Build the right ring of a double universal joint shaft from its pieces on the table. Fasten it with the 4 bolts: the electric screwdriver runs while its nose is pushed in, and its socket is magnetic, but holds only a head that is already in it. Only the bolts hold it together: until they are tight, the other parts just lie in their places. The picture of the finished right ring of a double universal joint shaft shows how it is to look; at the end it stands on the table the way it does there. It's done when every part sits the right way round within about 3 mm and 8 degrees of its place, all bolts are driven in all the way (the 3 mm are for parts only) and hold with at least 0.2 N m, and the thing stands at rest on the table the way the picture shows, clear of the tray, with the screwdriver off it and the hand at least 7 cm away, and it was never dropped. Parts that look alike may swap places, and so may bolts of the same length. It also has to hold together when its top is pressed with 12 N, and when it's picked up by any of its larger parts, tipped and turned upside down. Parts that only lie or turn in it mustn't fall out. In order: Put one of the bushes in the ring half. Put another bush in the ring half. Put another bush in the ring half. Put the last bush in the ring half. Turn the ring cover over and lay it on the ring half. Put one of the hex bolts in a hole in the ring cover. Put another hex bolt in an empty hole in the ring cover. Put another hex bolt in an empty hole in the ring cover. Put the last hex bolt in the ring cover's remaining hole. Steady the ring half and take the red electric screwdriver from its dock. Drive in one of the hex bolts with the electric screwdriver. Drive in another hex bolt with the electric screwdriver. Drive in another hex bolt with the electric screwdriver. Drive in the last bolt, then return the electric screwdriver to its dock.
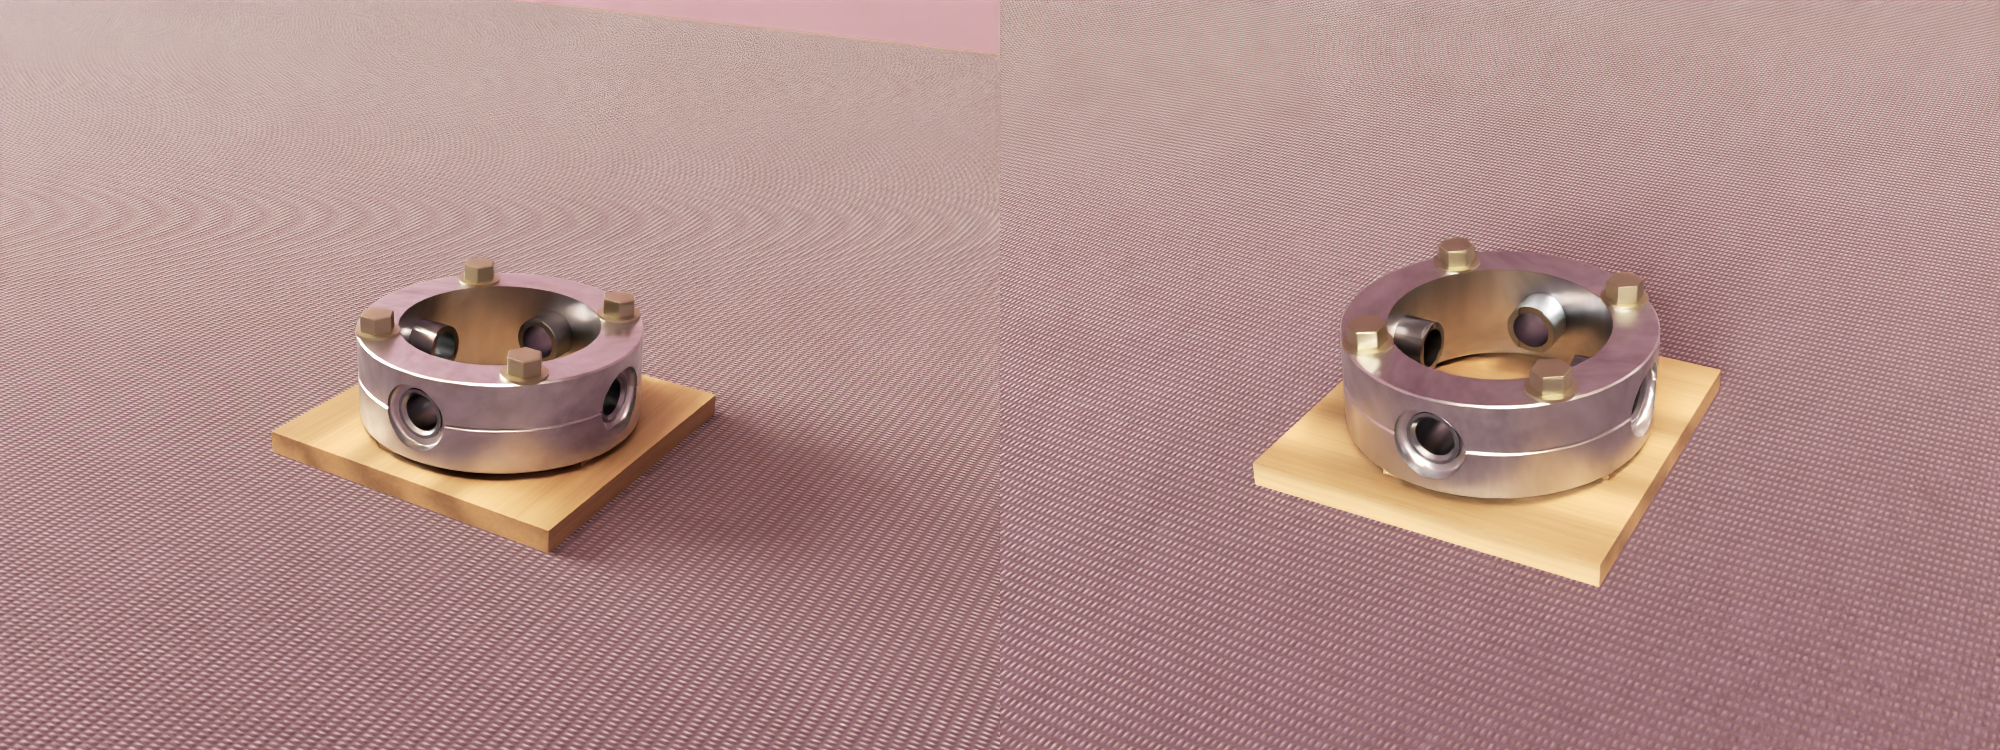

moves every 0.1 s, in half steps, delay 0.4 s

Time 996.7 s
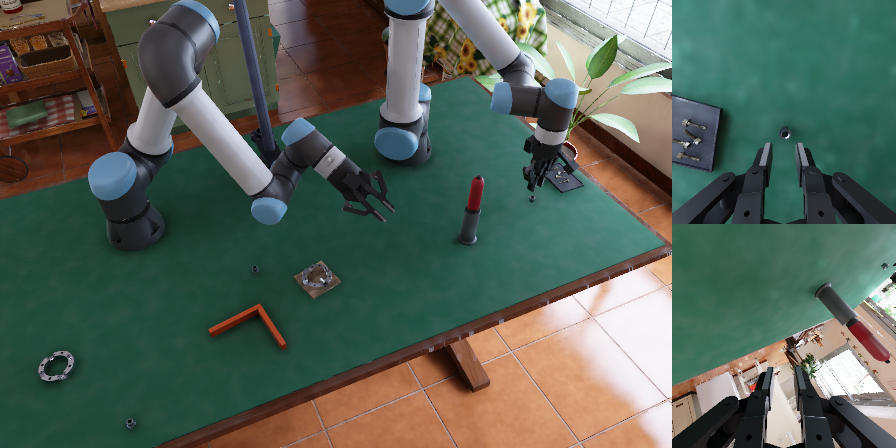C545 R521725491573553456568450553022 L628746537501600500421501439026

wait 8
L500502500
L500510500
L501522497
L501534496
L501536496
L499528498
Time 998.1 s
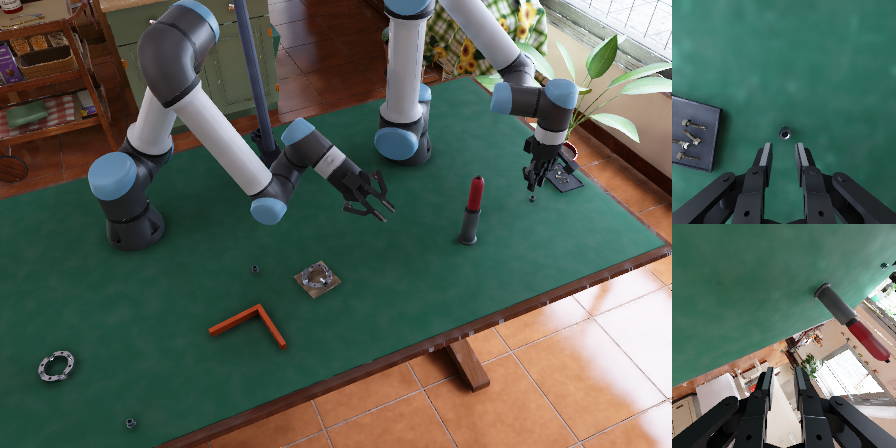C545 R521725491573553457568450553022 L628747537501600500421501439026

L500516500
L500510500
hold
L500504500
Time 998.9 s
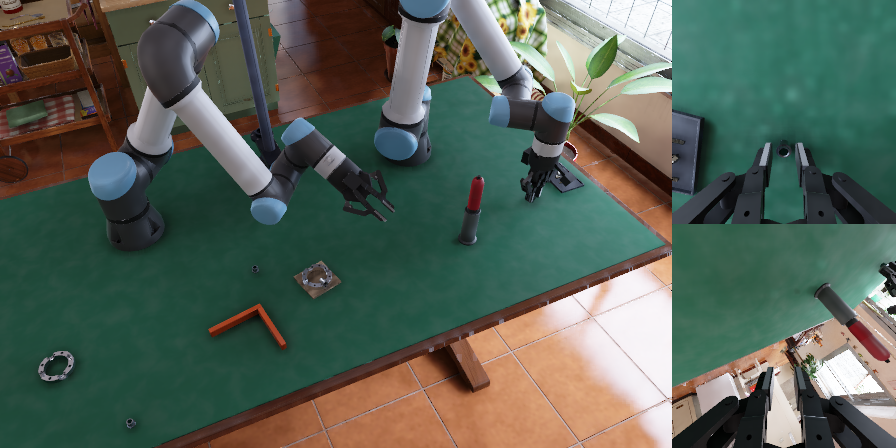C545 R521725491573553457568450553022 L628755536501600500421501439026

hold
hold
L500500500500500500483
hold
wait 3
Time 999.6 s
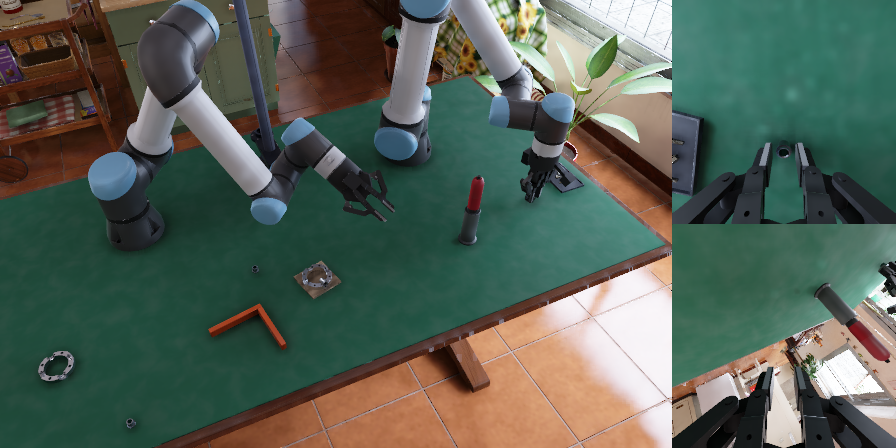C545 R521725491573553457568450553022 L628756537501600500421501439026

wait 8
L500496500
L500486500
L499466498
L499444496501500502500
L492436480506500506500
L478442450517500514500
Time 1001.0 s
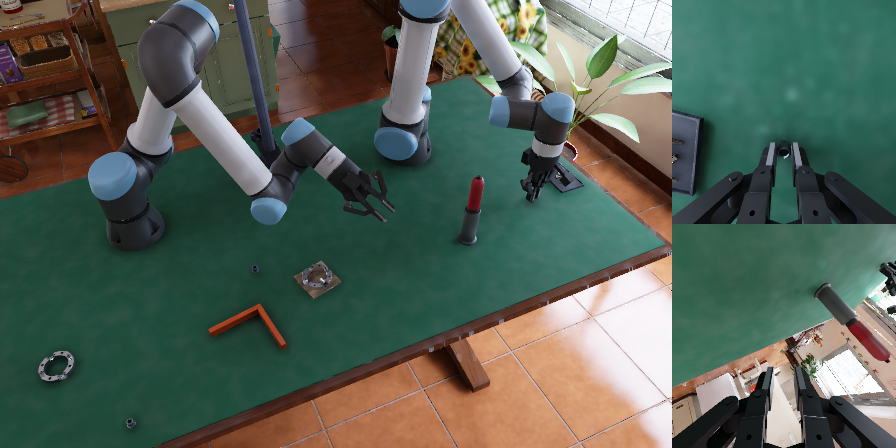C545 R521725491573553457568450553022 L628755537501600500421501439016

L468454426525500519500
R500500500 L463464415528500523500
L459468414528500523500
L455470418528500523500
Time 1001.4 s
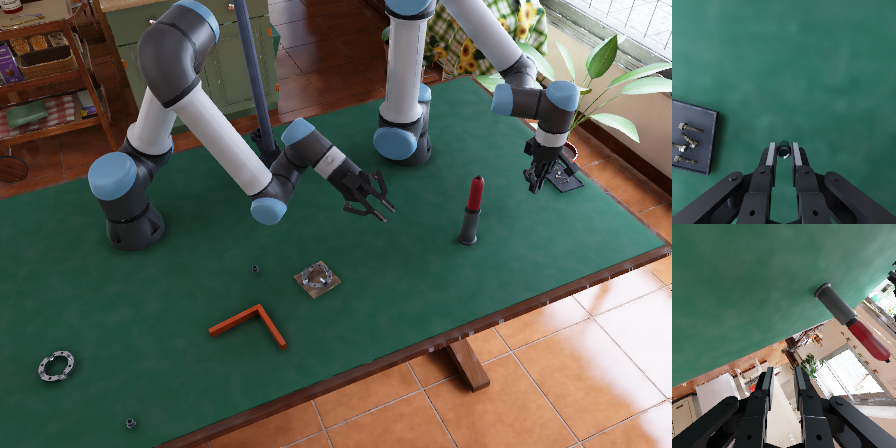C545 R521725491573553457568450553022 L627745534499600502421500439016

L451474419529500525500
L446480423529500526500
L440484429529500526500
L437484434529498525500
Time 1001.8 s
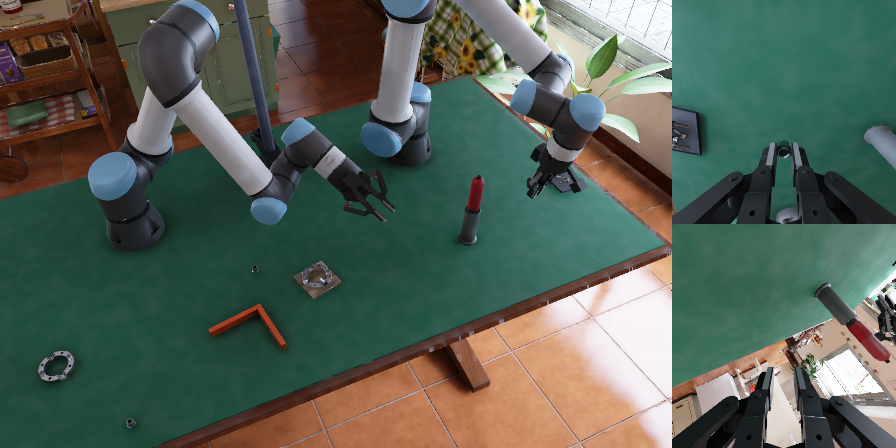C545 R521725491573553457568450553022 L619736517485597521421501439016

L437484440531498524500
L431486442531500526500
L428488445531500526500
L424490444531498524500
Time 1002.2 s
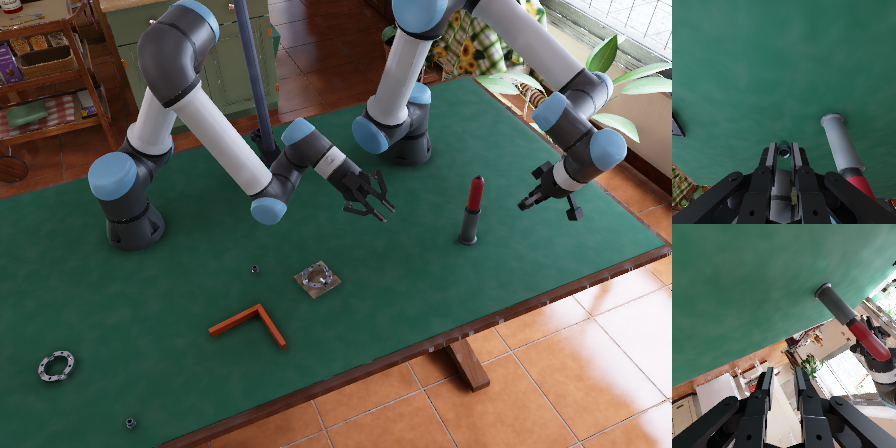C545 R521725491573553457568450553022 L608731500470586541420501440016

L425492448531498524500
L424494452531498526500
L420498458531498526500
L417500461531498524500
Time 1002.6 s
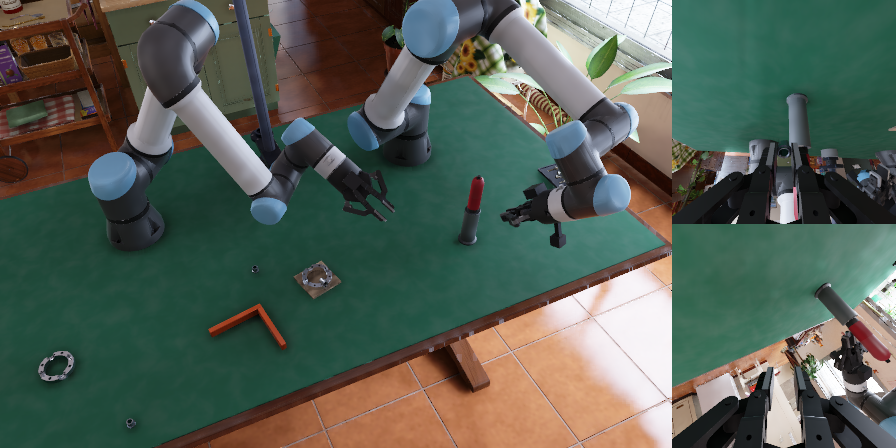C545 R521725491573553457568450553022 L593727487457569558420501440016

L412502467531498524500
L406504473531498526500
L400506475531500526500
L399506477531500524500
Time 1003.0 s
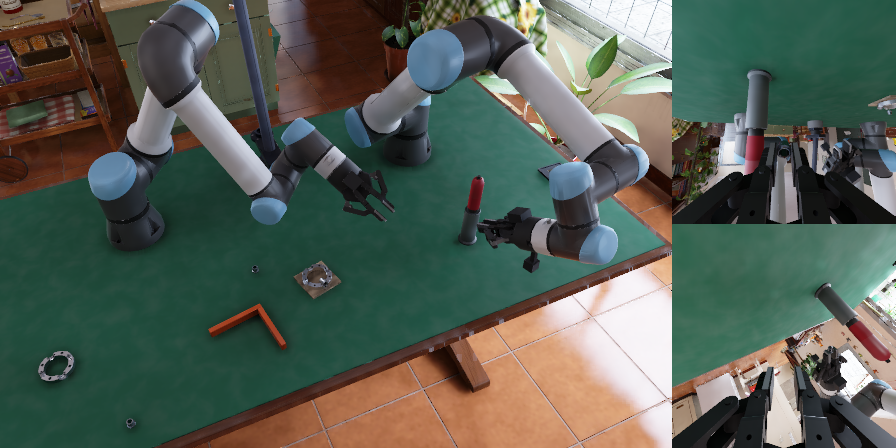C545 R521725491573553457568450553022 L577725477447546571420500439016

L406506488527498521500
L423506507521498514500
L441504520514498510500
L465502522
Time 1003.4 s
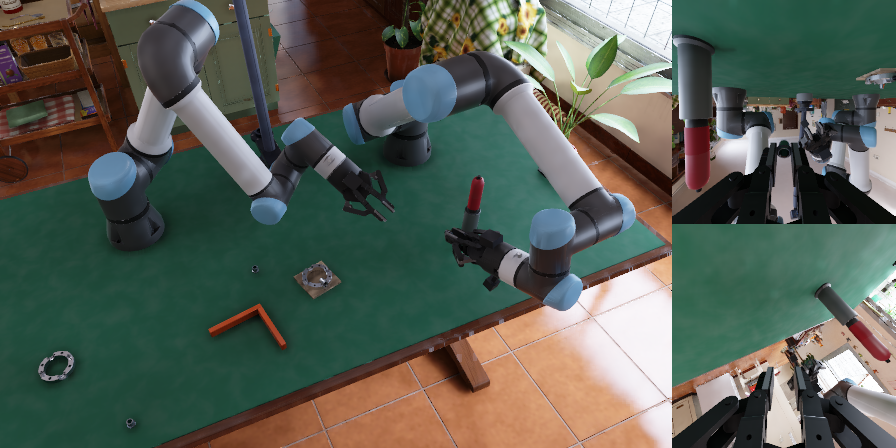C545 R521725491573553457568450553022 L556726470441520578420500440016

L482502516
L494502508
hold
L500500500
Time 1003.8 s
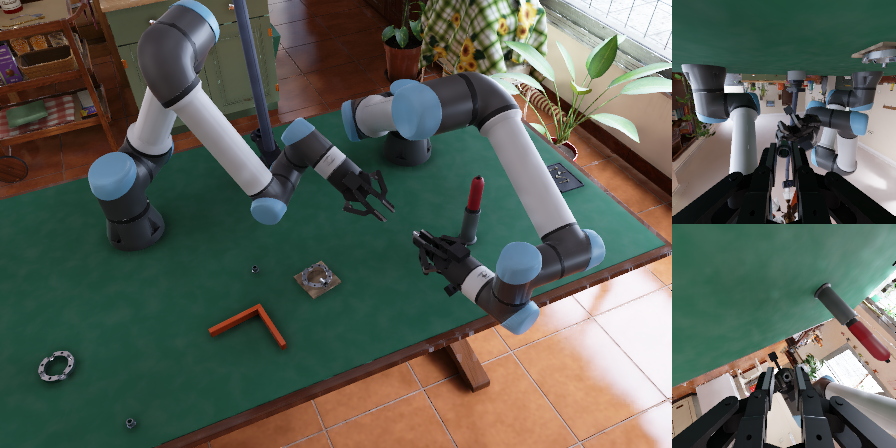C545 R521725491573553457568450553022 L539726471440501580420500440016

hold
hold
hold
hold
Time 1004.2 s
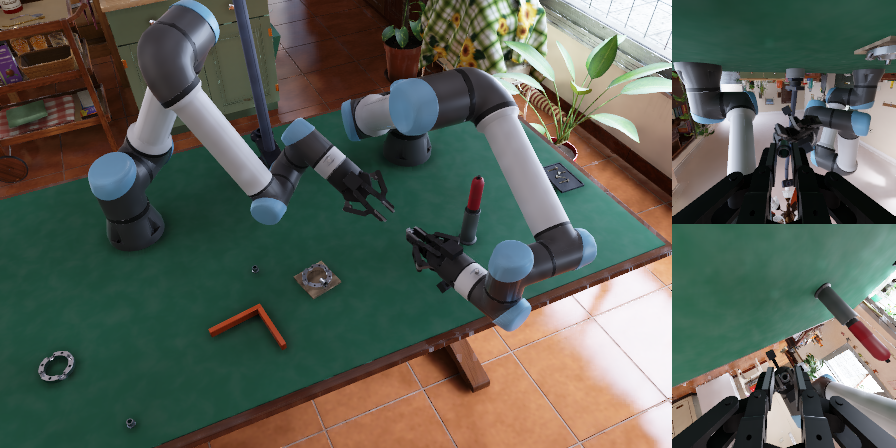C545 R521725491573553457568450553022 L537727473439500579421500439016

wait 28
R505500494 L500500500497500503500
R511500488 L500500500494500508500
R518502478 L500500500488500516500
R524502469497500499500 L500500500481500525500
R523502472 L498500501473500536500
R517502480 L498500501468500544500
R510500486 L500498500463500549500
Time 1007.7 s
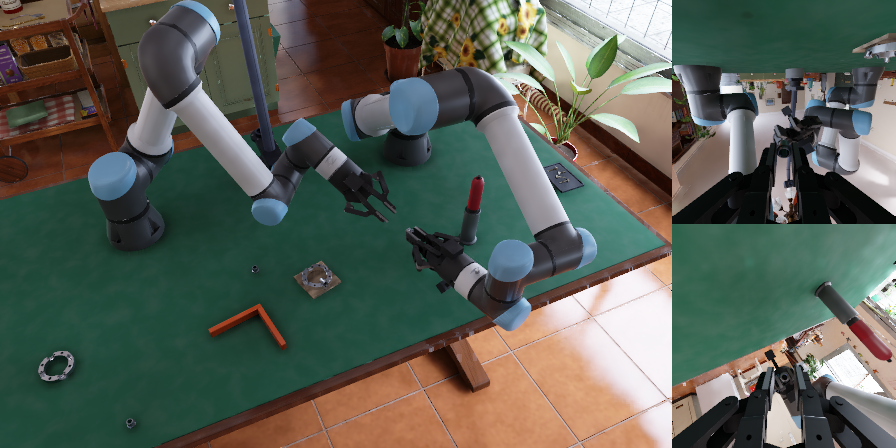C545 R522725490573553457568450553022 L537727473439500579421496439016

R503502495500502500500 L500498500458500553500
L500500500455500558500
L497500499455500562500
L499500498451500566500
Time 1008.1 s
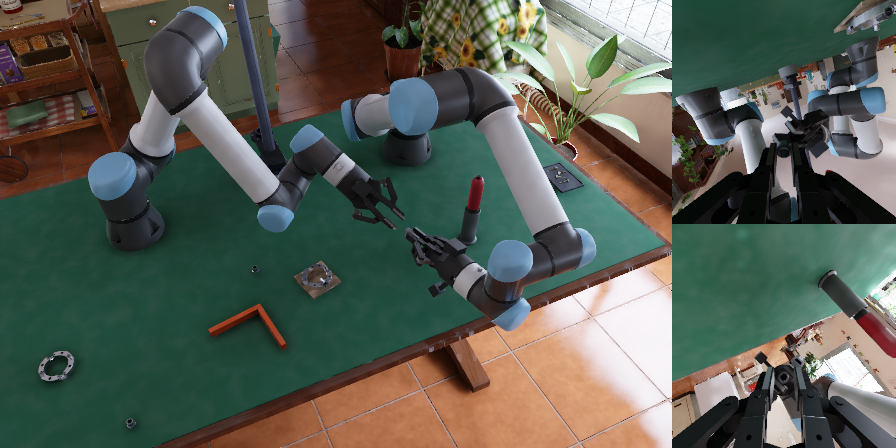C545 R527726484573553456568450553022 L537727473439500579426464443016

L500500500449500566500
L501500502449500566500
L500500500451500564500
L500500500453500563500
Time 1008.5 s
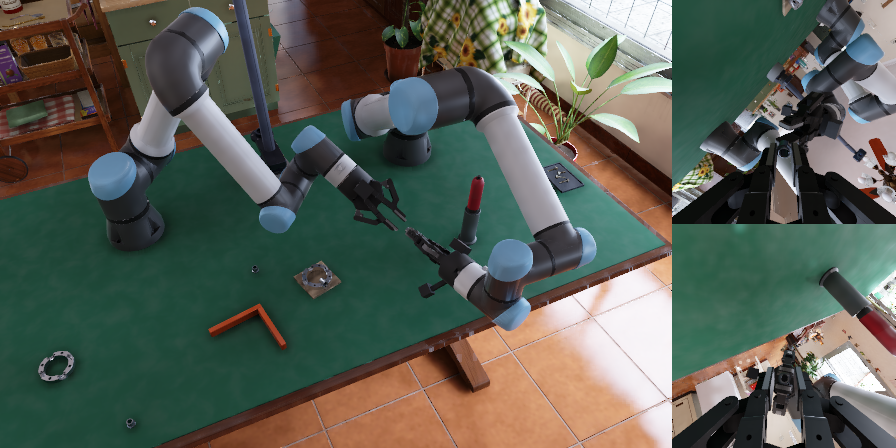C545 R528726484573553456569450553022 L536727473439500579452420464016

L500498500456500560500
L500500500460500554500
L501500497463500549500
L499500498467500542500
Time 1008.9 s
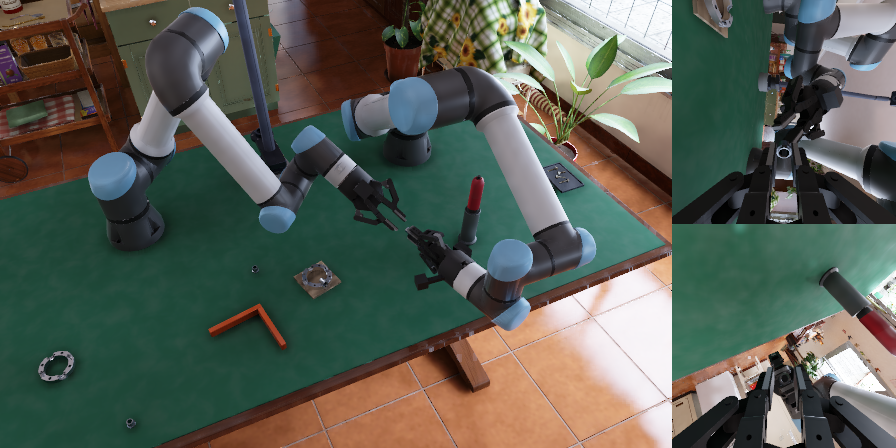C545 R528726484573553456569450553022 L537727473439501579499400500016

L500500500473500534500
L500500500479500527500
L500500500487500519500
L500500500494500508500
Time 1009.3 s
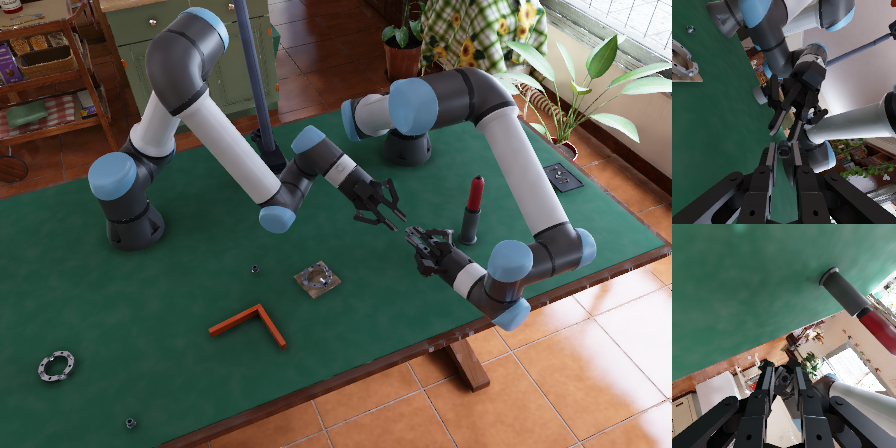C545 R528726484573553456569450553022 L537727473439500579540413531016

hold
hold
hold
hold
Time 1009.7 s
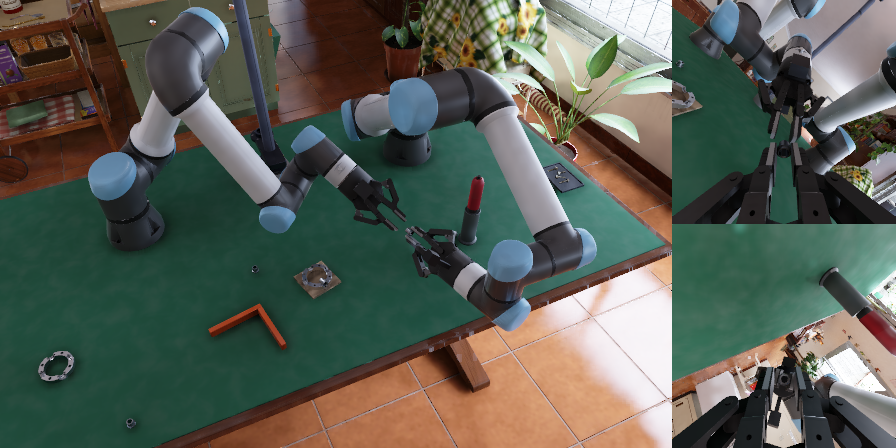C545 R528726484573553456569450553022 L537727473439500579556430543016

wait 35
R503498495
R508498491
R512500484
R512498479
R510498484
R506498492
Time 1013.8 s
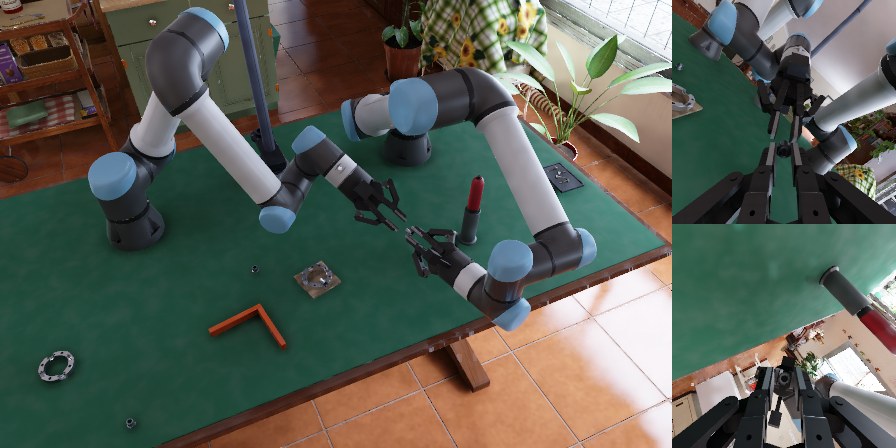C545 R528726483573553456569450553022 L537727473439500579557430544016

R503500495
R503500497
hold
R501500497
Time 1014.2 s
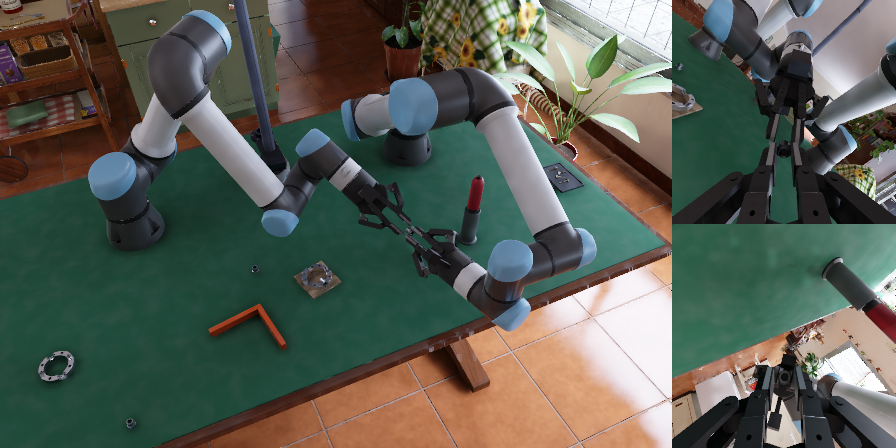C545 R530726480572553456569450553022 L537727473439500579557430544016

hold
hold
hold
hold
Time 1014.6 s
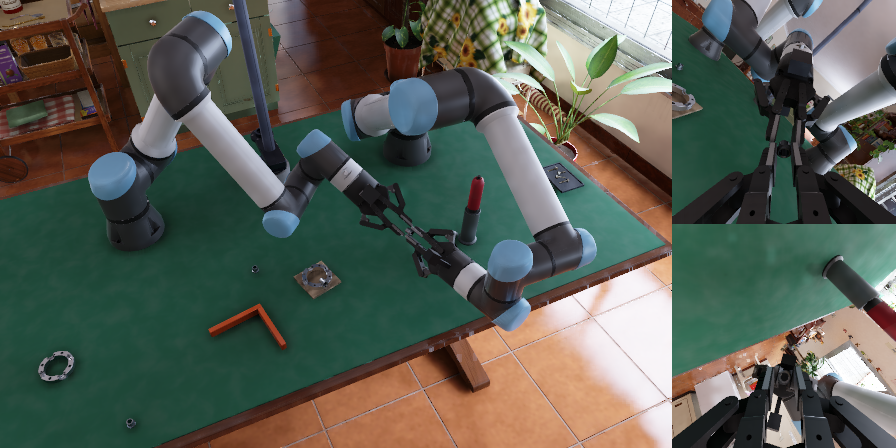C545 R531726479573553456569450553022 L537727473439500579557430544016

hold
R500500500499500498485
hold
hold
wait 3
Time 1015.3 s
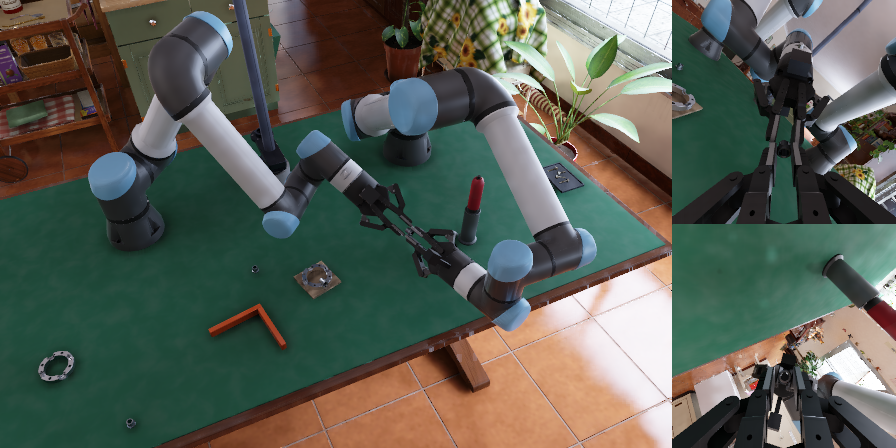C545 R531726479573552456568449553012 L537727473439501579557430544016

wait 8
L501500502500500500514
L501500502500500500510
hold
L505500494
L510498486
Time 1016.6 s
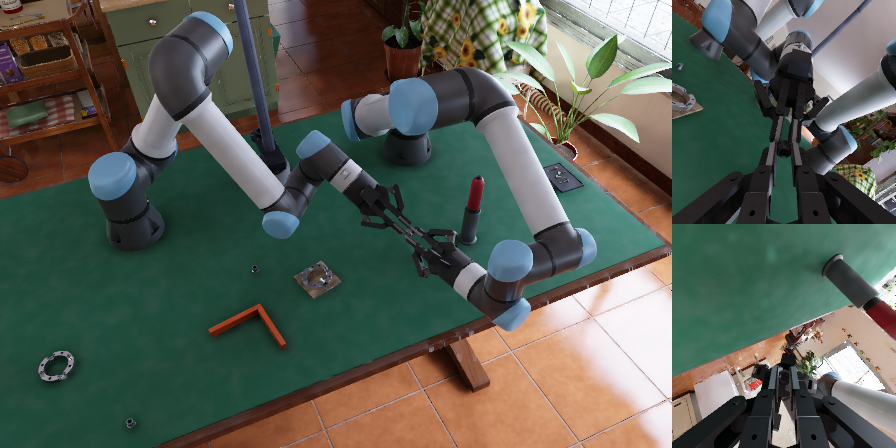C545 R531726479573552456568449553012 L537727473439501579557430544016

R496500508 L525500471
R490500516 L540502454498498501500
R480502517506500505500 L564500463492494496500
R472504511512500511500 L586498492484490490500
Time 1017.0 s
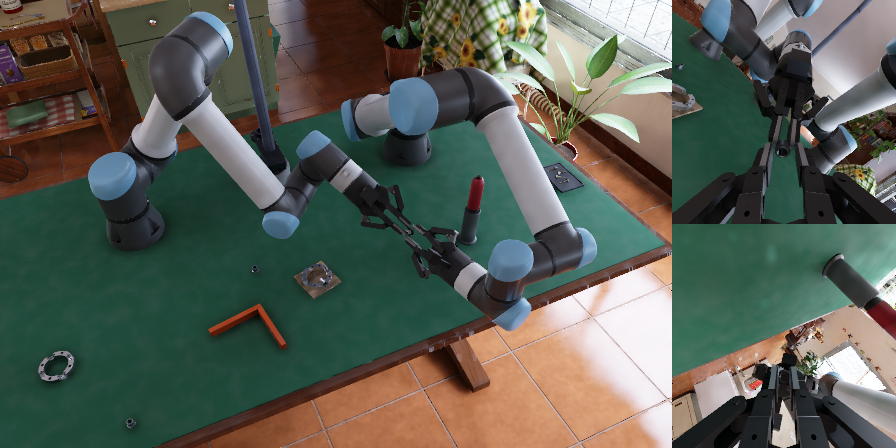C545 R531726479573552455568449553012 L537727473439501579557430544026

R467504496518500517500 L600496513479486488500
R468504477522502524500 L602498525478484484500
R467504468527502527500 L598496530478484482500
R466504467530502528500 L598496532477482480500
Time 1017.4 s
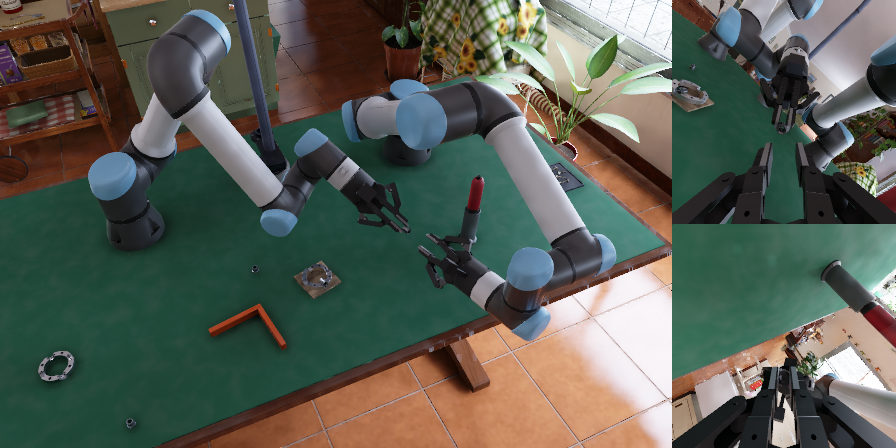C545 R529726481572553456569449552012 L546727465438504578555431547026

R465506467529502526500 L594496533479482479500
R465506467529502526500 L595494537478482477500
R467504468529502525500 L593494542480484477500
R470504470529500525500 L592496545480484477500
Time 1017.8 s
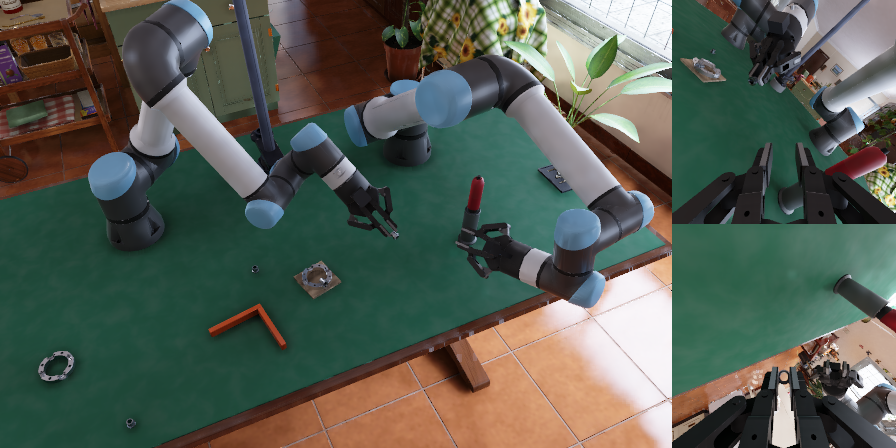C545 R522727477562570465577453544012 L568726470430523568541434563026

R469506468529500525500 L589500550481482474500
R468508466531502524500 L584500553483482472500
R468512466531502524500 L583496558485482471500
R468514470530502522500 L582492562485480471500
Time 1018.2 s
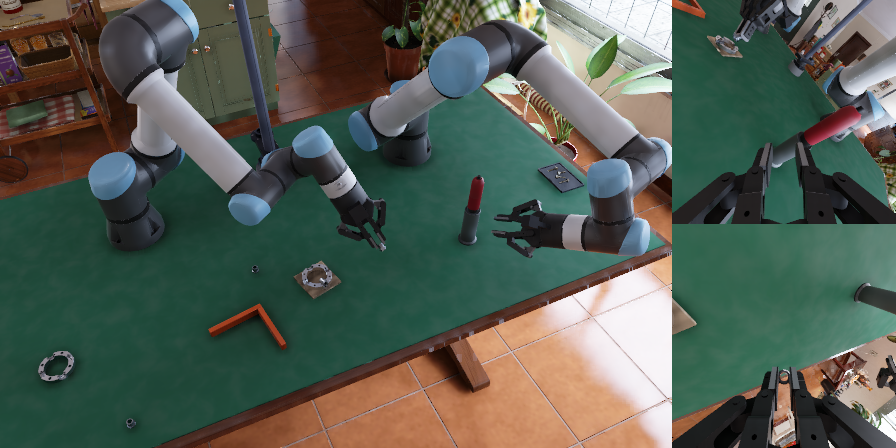C545 R514729470547586481586461533012 L589725478427543553521440577026

R468516470530502522500 L582492567487480471500
R469516468530502522500 L578494570489480470500
R470520465532500521500 L575496571490480469500
R468520466532500521500 L571496572490480469500
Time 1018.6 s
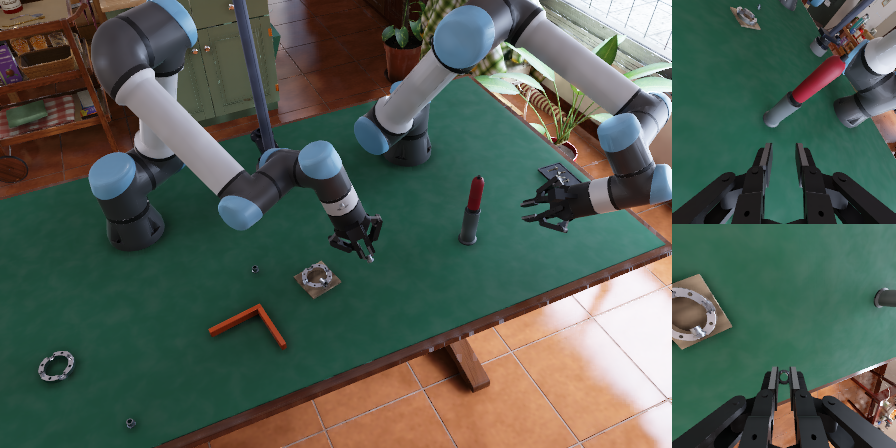C545 R507730463530595502592470524012 L608725490431563536498448586026

R469520468532502521500 L566496576492480469500
R471520467533502519500 L561496581494478468500
R470520465533502519500 L555496583494478468500
R468518464533502519500 L553496582497478470500
